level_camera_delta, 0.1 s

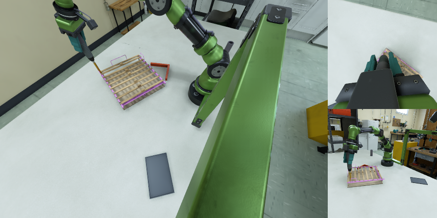R -384 304 496, -32 95 4, 11 -1 99, 35. Camera 528, 0 88 47, 100 0 0

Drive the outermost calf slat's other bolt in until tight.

R501500501500500500465
